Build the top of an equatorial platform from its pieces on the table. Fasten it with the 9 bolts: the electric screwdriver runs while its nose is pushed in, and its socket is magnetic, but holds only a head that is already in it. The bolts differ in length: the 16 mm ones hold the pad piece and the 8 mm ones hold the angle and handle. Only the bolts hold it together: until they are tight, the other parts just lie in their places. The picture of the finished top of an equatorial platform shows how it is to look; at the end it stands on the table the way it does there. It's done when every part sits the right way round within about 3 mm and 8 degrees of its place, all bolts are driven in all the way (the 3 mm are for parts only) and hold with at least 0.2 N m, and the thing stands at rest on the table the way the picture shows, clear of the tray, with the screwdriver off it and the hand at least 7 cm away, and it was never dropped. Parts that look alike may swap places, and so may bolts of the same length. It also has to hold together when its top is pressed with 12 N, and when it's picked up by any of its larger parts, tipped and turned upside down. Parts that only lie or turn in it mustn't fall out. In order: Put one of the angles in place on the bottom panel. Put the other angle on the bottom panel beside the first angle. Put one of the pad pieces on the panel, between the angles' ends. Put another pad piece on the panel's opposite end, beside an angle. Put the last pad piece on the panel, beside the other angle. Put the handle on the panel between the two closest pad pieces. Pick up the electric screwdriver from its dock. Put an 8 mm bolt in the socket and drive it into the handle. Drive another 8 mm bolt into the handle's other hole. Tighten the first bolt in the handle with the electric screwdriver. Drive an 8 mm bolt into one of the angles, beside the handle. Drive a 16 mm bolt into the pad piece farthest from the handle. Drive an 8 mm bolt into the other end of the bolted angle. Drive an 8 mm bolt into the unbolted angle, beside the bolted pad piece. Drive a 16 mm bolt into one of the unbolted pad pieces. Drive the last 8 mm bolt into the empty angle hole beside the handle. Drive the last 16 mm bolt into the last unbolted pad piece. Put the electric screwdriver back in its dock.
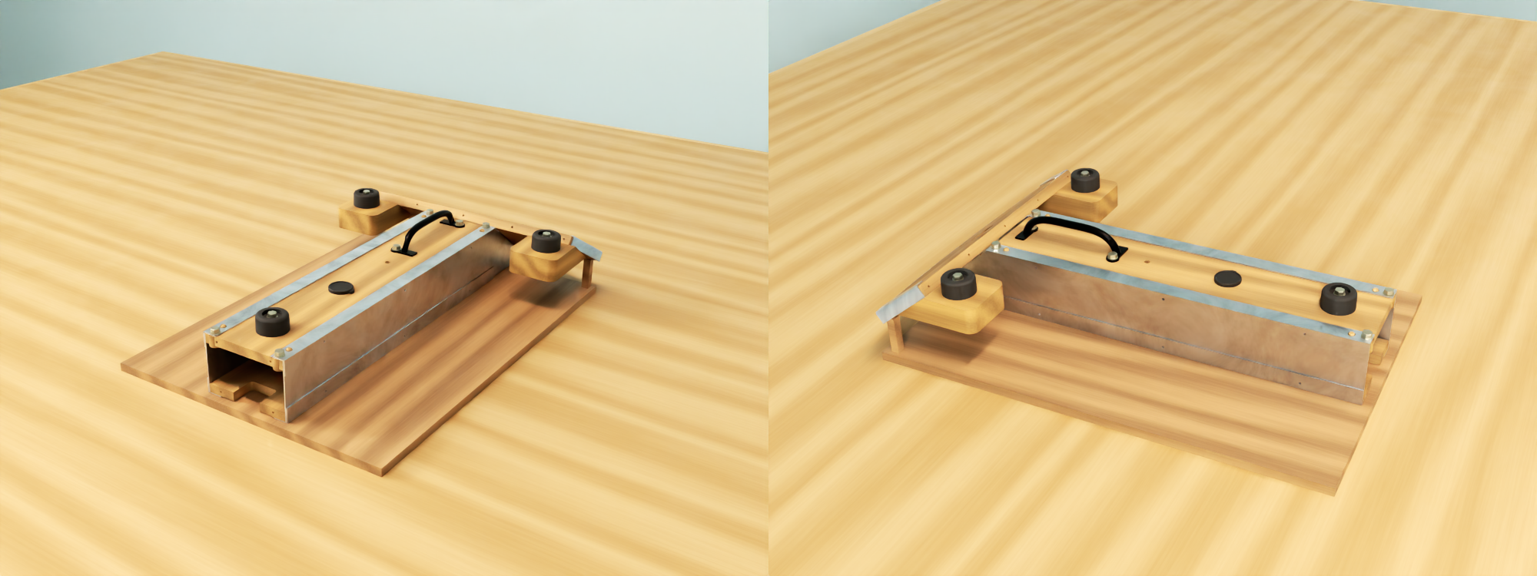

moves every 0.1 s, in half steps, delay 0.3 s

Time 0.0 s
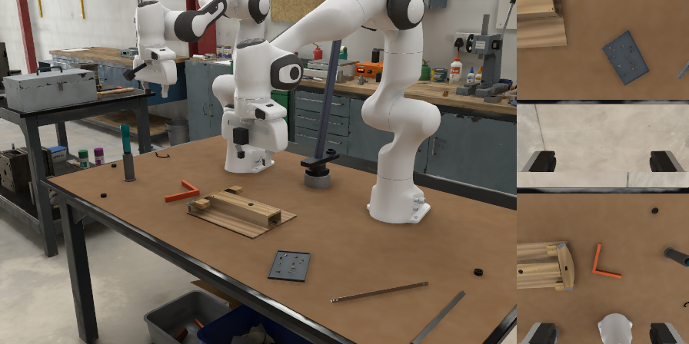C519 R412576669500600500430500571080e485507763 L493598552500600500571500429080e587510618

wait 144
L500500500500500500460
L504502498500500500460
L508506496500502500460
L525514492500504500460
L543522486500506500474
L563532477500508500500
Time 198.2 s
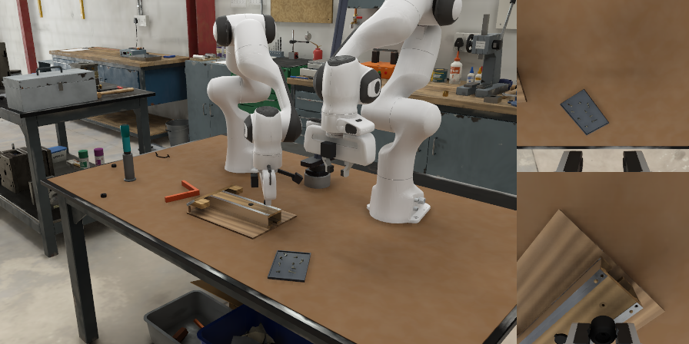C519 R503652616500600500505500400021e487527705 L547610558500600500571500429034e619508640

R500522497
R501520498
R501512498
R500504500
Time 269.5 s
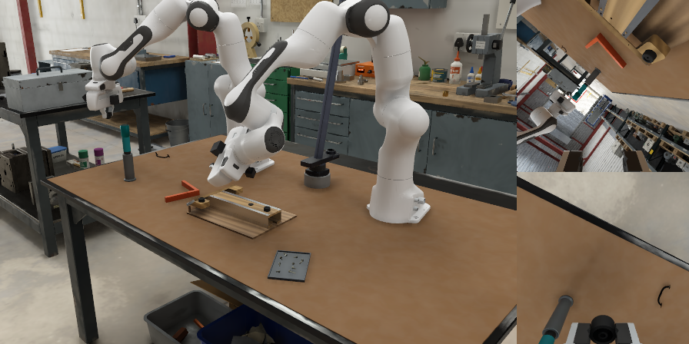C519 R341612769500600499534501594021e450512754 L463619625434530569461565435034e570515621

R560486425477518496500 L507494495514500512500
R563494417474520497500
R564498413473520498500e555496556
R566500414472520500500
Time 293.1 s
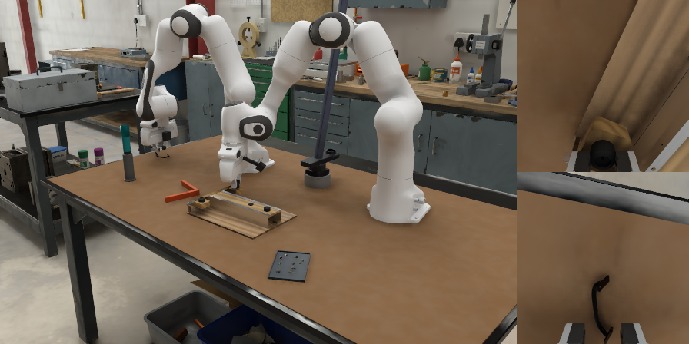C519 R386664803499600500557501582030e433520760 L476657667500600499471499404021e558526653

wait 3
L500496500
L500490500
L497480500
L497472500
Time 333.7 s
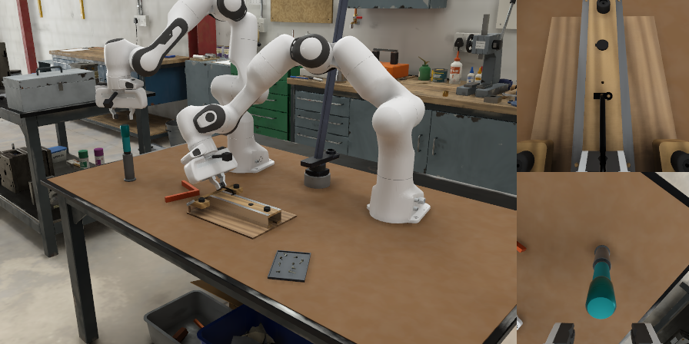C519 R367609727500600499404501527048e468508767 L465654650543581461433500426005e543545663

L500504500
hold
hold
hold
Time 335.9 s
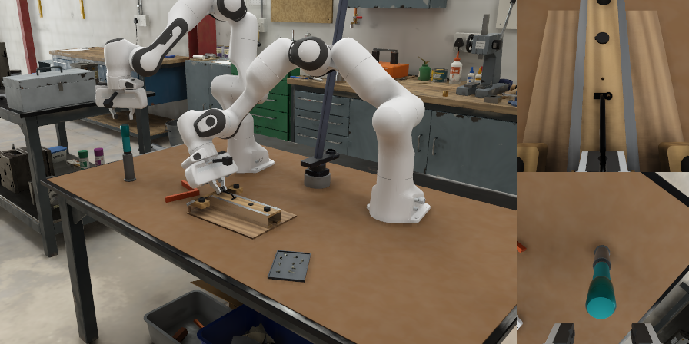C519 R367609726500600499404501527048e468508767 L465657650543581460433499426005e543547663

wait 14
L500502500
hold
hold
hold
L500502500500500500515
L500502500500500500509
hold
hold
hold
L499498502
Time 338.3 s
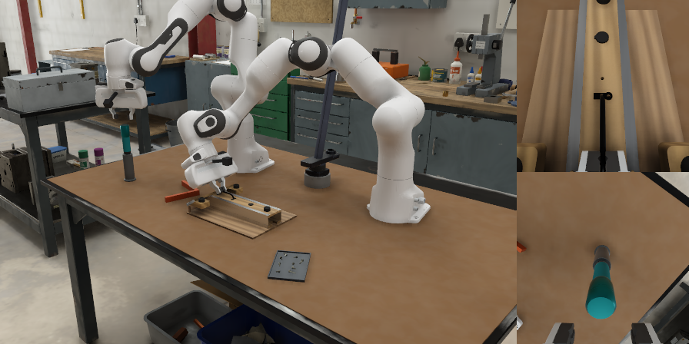C519 R367609726500600499404501527048e468508767 L465657650542581460433499426008e543547663

L500494500
L500484500
L500472500
L500470503
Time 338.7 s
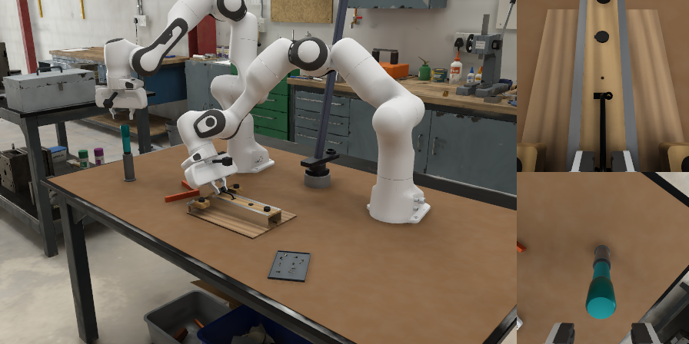C519 R367609726500600499404501527048e468508767 L465656650543581460433499426014e543547663

L502474501
L502486501
hold
L500500500
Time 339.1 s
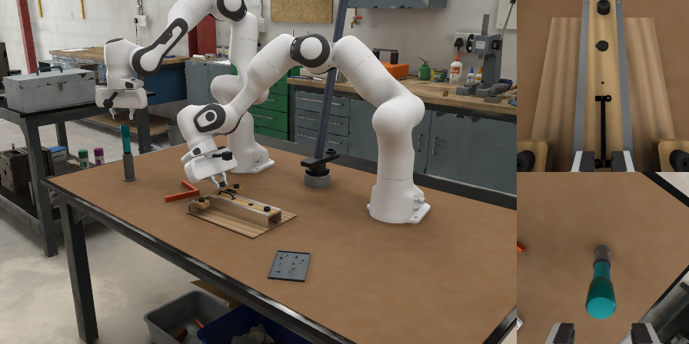C519 R367609726500600499404501527048e468508767 L465651650542581460433499426014e544544662

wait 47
L500496500
L500490500
L502480494502498501500e509488502
L507472482502494501496
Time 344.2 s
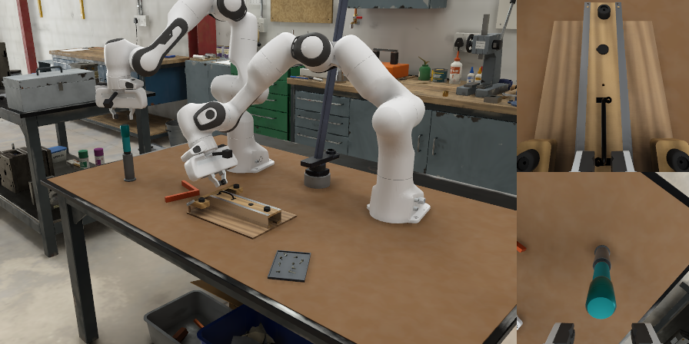C519 R367609726500600499404501527048e468508767 L465650650543581460433499426014e544544662

L517472464503488505500
L529476443505480509500
L539484425505472512500
L544494412506468515500
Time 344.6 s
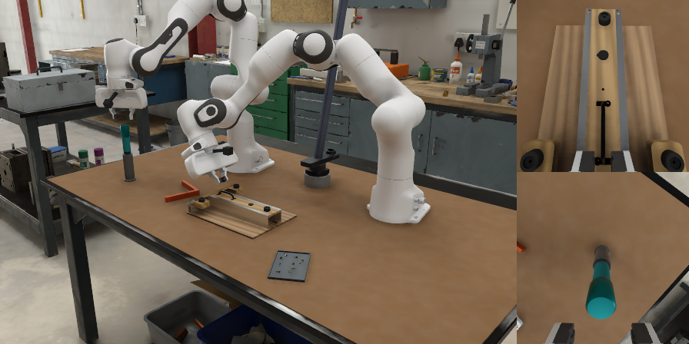C519 R367609726500600499404501527048e468508767 L466647648543582462434499425014e546541662

L548500408504468517500
L550500406504466517500e530460460
L550500406504466517500
L550500406503466518500
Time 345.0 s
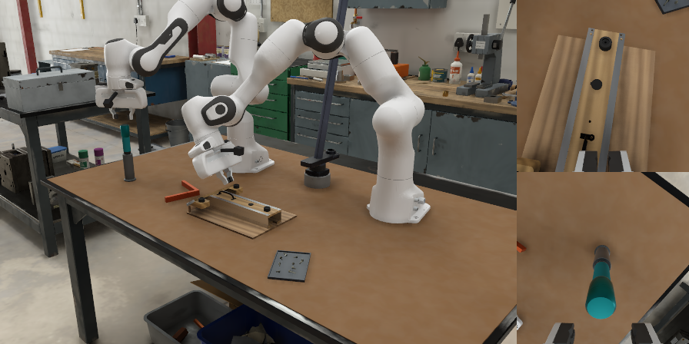C519 R367609727501600499404501527048e468508767 L473643634541587472449497414009e552531654

L550498406503466518500
L548498405502466517500
L545498405502466517500
L547500406502466517500e521484465
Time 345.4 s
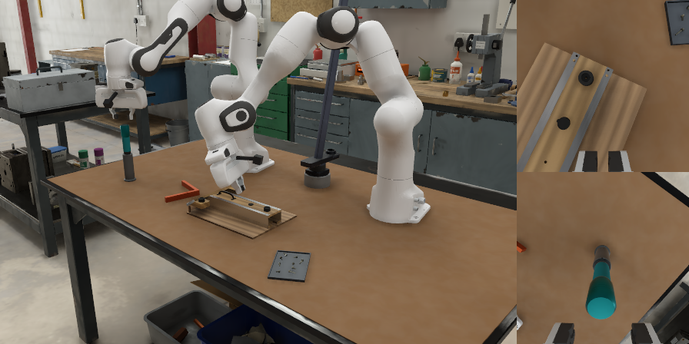C519 R367609726501600499404501527048e468508767 L484643614535592485473494404009e558523645

L547500406502466517500
L545502405502466517500
L545502405502466517500
L548500405500466516500
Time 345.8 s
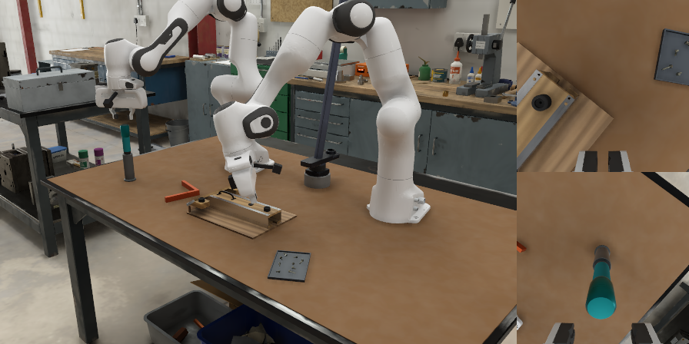C519 R367609726500600499404501527048e468508767 L494643594526596494499494400009e564518636

L548498405497464516500
L546498403497464516500
L543502411497468516500e496504476
L539506418497472513500
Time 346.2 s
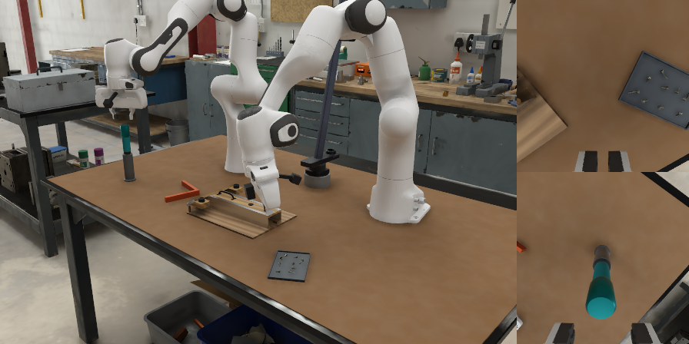C519 R367609726500600499404501527048e468508767 L504643573515599500524497403009e567516628

L533514439497478510500
L522520461496486507500
L513522482497492503500
L505518491
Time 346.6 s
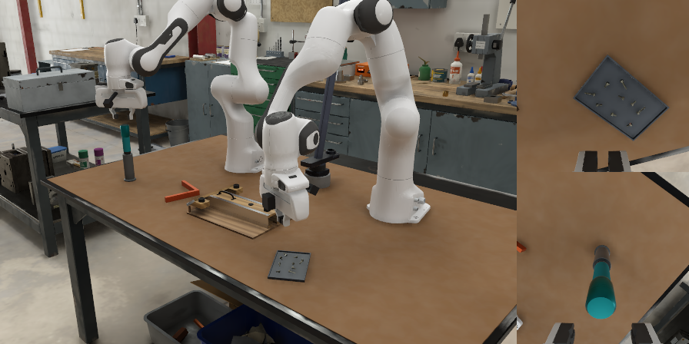C519 R367609727500600499404501527048e468508767 L513644554504600501547499412009e567516623

L500510497
hold
hold
hold
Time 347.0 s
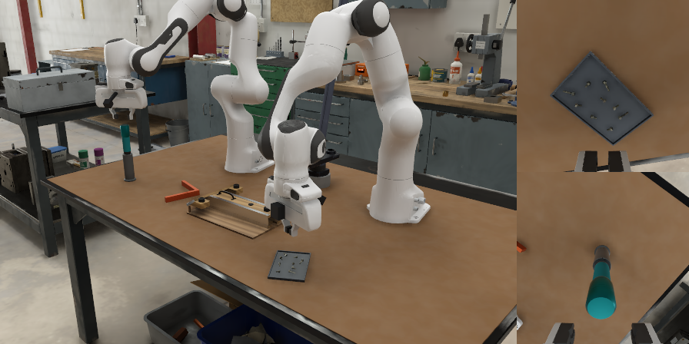C519 R367609726500600499404501527048e468508767 L516648549500600500554500416009e564519620

hold
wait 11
R502504501
R502510501
R502520501
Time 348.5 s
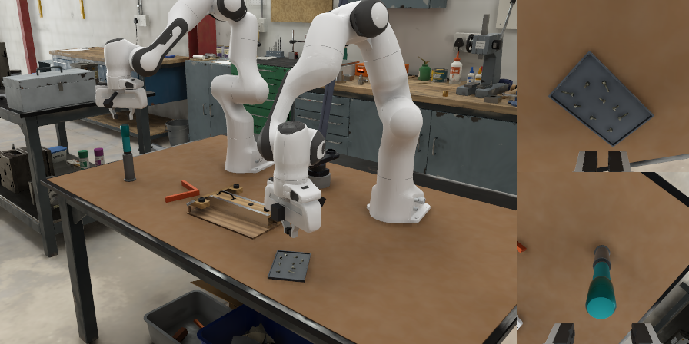C519 R367609726500600499404501527048e468508767 L516648549500600500554500416009e564519620

R503532500502498501500
R503540500
R503542500
R502536501
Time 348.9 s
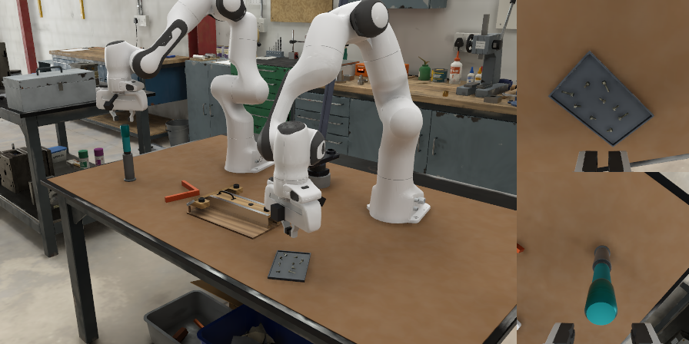C519 R368613727500600500403500526048e467508765 L516648549500600500554500416009e564519620

R502528501
R500518500
hold
hold
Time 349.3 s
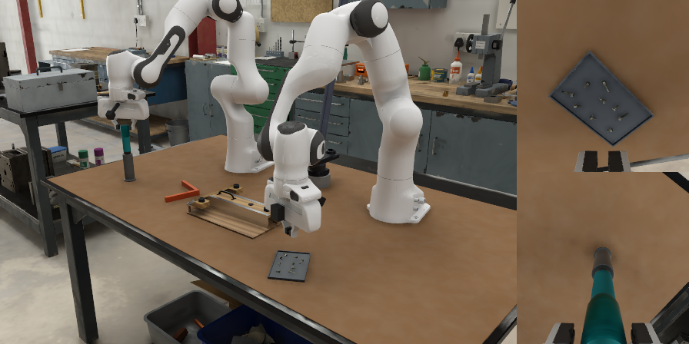C519 R368621727500600500403500526048e464508761 L516648549500600500554500416009e564519620

hold
R500500500500500500460
R500500500500500500460
R500500500500500500460
R500500500500500500463
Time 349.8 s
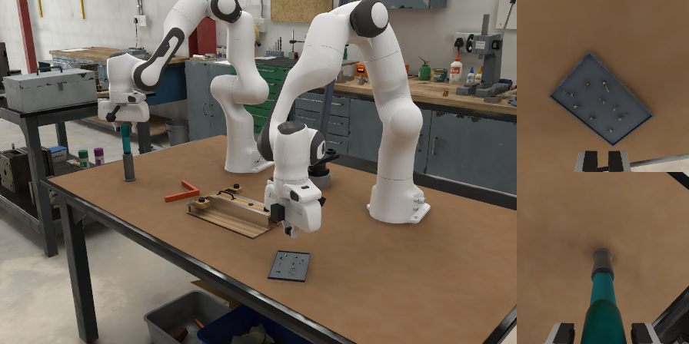C519 R368622727500600500403500526048e463508760 L516648549500600500554500416009e564519620

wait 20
R500498500
R500492500
R500482500
R500466500
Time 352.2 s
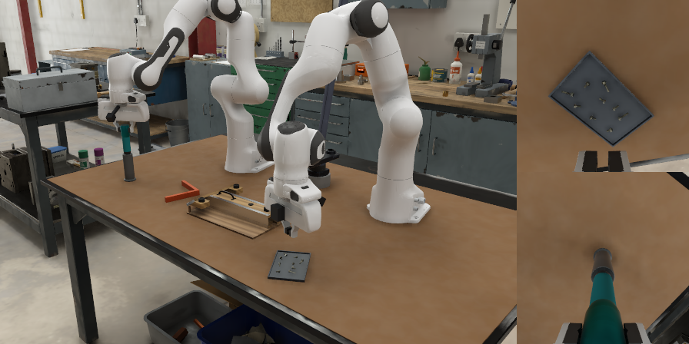C519 R368622727500600500403500526035e463508760 L516648549500600500554500416009e564519620

R498450499
R498436499
R501426498
R501418498
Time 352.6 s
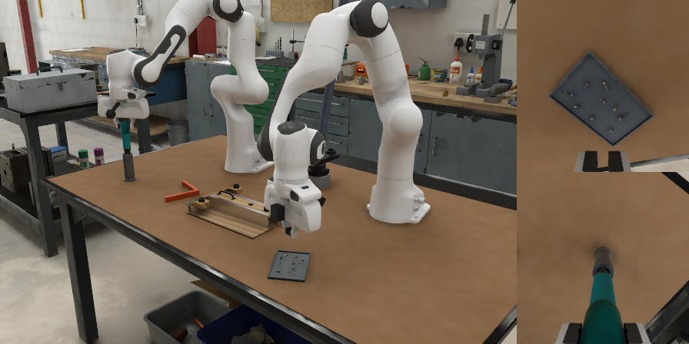C519 R368617727500600500403500526035e465508762 L516648549500600500554500416009e564519620

R500416497
R502422494
R507434488498498499500
R520450473500496500500e512504523
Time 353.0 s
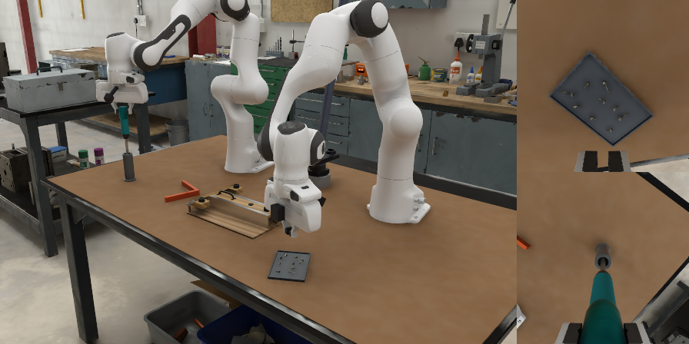C519 R368599726500600500403500526035e472508772 L516648549500600500554500416009e564519620

R534468453500492500500
R545482436500490500500
R554490425501486498500
R557494420500486500500
